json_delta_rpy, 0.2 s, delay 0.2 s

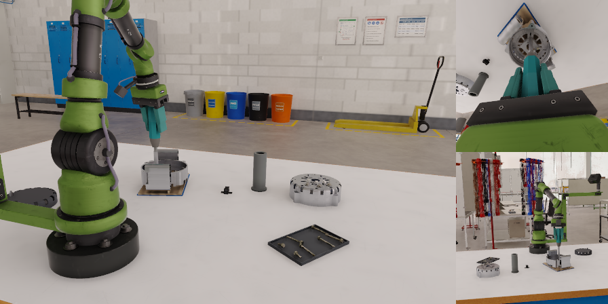R 380 76 185, 21 -5 -98, 19 98 -1, 36. Camera -504 -452 383, 91 31 -26, 33 -94 1

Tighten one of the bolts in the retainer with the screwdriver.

{"arm": {"position": {"x": 0.0, "y": 0.1, "z": 0.9}, "grip": 0.00}}
